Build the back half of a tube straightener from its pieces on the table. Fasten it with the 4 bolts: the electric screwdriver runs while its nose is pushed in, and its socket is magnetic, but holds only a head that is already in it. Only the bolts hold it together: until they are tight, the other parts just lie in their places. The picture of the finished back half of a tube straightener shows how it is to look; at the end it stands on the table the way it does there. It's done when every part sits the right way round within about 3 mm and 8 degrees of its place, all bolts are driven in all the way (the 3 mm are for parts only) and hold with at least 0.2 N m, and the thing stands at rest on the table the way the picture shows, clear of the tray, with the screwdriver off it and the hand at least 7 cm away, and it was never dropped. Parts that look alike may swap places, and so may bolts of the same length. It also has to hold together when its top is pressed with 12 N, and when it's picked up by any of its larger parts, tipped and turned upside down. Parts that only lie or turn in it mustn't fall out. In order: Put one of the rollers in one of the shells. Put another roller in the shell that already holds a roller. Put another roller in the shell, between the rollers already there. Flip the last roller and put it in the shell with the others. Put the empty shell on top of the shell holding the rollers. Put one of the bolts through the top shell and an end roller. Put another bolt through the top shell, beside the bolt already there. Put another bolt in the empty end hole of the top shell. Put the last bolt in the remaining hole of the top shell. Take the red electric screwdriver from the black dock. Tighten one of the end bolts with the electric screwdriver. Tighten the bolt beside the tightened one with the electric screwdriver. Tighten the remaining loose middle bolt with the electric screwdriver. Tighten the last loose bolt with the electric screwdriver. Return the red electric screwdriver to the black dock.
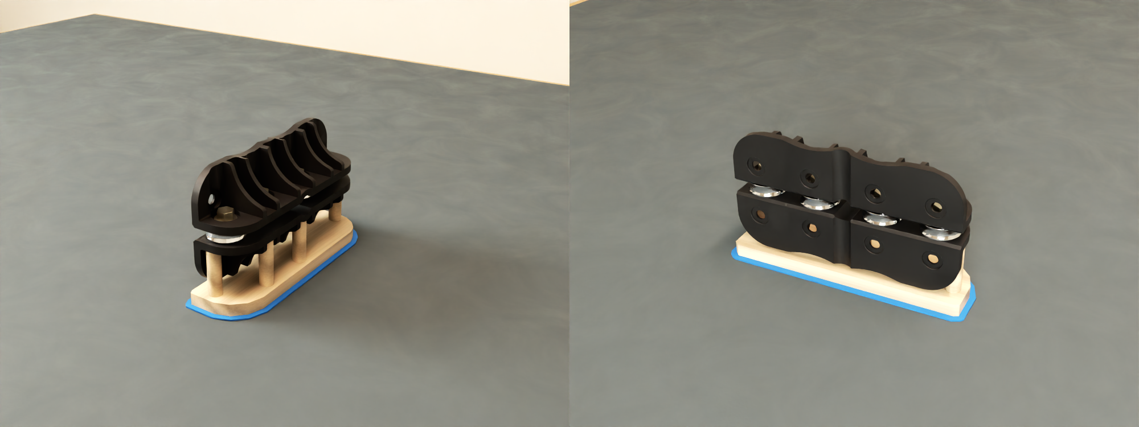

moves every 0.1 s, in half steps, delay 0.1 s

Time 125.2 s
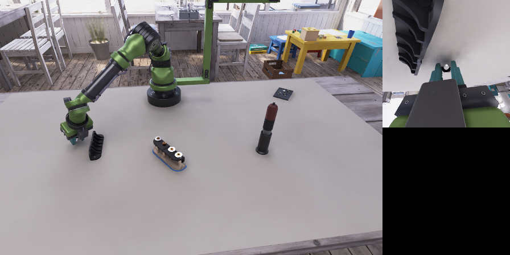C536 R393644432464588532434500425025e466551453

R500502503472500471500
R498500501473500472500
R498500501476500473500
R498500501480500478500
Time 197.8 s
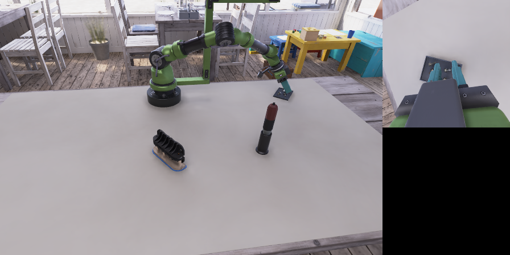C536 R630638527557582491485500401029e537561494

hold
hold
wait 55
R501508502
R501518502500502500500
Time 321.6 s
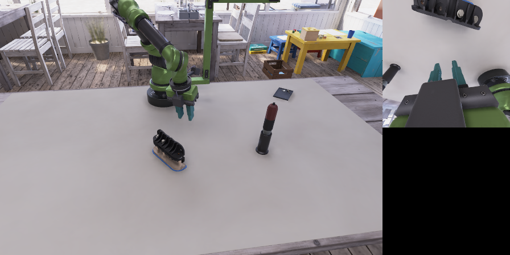C536 R502616433510598517407503536029e447533477

R577486561485462503500e535478519
R578486563485462503500
R577488566484462501500
R577492566483460500500
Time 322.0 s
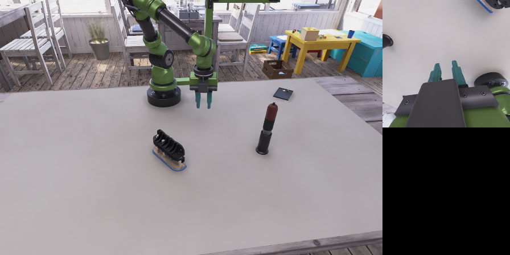C536 R518613446504600507400503508029e455527482

R580496566484460499500e537490508
R582496565484462499500
R582494562485462496500
R584496561484462494500
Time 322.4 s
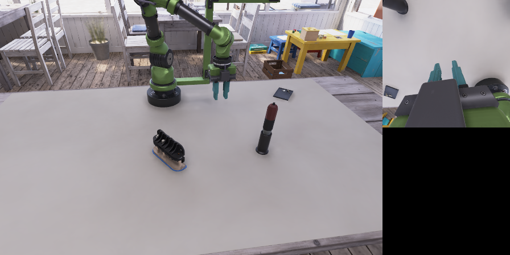C536 R535611460504600496402503478029e464524485

R585500563485462493500e548502496
R585502565485462493500
R586504567487460492500
R584504568486460490500
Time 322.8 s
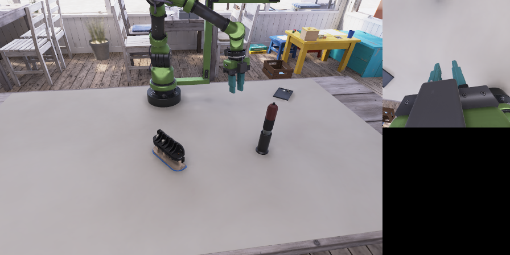C536 R555612476512598486415503448029e478524485

R584502568488462489500e556512493
R585502565488462489500
R585504565488462486500
R585508565490462485500
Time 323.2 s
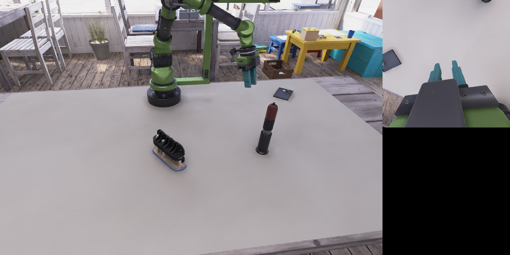C536 R571612489522596482431502428029e487526484

R586512564490462485500
R587516566492460486500e567532495
R586520567492460486500
R585522565494462485500
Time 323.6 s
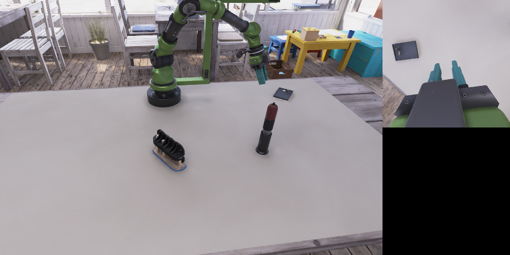C536 R590615503537592484454503411029e501531484

R582524562494464485500
R580528562496464483500e562544501
R581532563497462482500
R581534563497464482500
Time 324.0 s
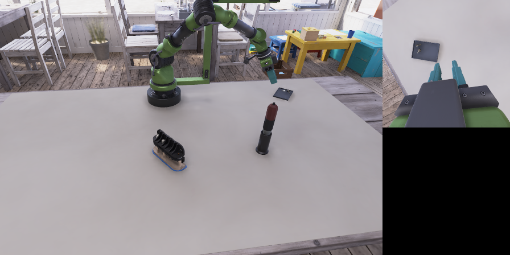C536 R607621517550586492480503402029e515539485

R578536563499464484500
R575536562499464484500
R570534558499466484500
R560534551500472486500
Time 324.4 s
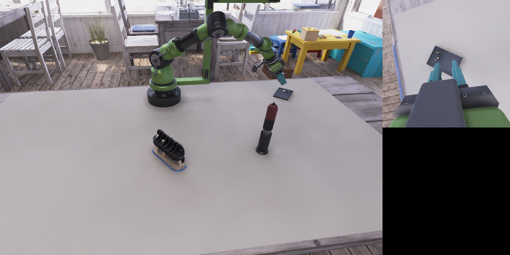C536 R625629533561579507510501401029e531554489

R549534539499478488500
R534532525500486493500e527546503
R521528512499492496500
R509518503
